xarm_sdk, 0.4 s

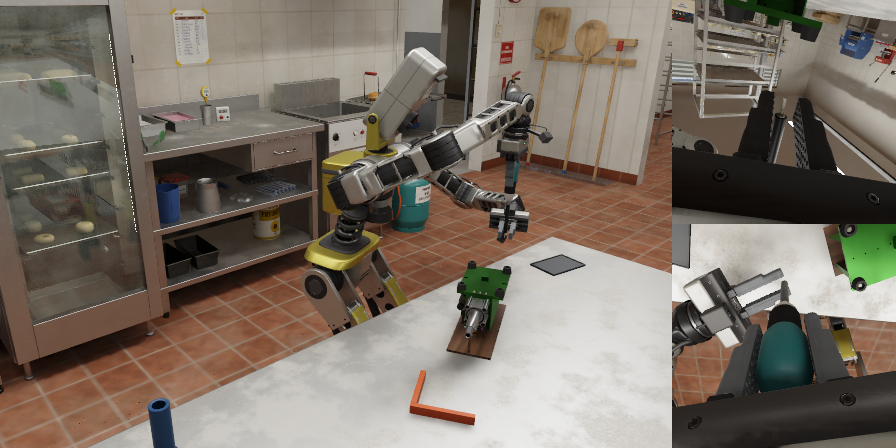R 426 29 335, 0 0 -100, -1 -100 0, 34. L 423 37 173, 16 -98 -9, 99 16 0, 18. Base. Camera 799 -1554 798, -47 81 -35, 86 51 -1
right.set_servo_cartesian([426.4, 29.5, 334.8, 179.8, -0.2, -0.5])
right.set_gripper_position(264)
left.set_servo_cartesian([422.8, 37.5, 173.3, -177.8, 85.1, 101.6])
left.set_gripper_position(140)
base.move(0.0, 0.0, 0.0)

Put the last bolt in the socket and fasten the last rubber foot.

right.set_servo_cartesian([425.9, 29.2, 336.1, 179.8, -0.2, -0.5])
right.set_gripper_position(193)
left.set_servo_cartesian([419.0, 62.9, 174.0, -182.8, 83.4, 96.7])
